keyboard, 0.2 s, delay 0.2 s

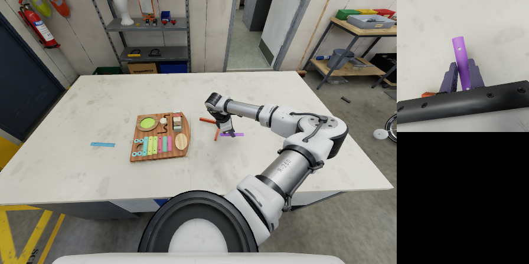R 177 599 463, 49 87 -4, -3 -3 -100, 21. Base. Head 0 52. Camera 663, 0 79 62, 100 0 0

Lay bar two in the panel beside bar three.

> a39 r3 s4 k1 q8 l1 x5
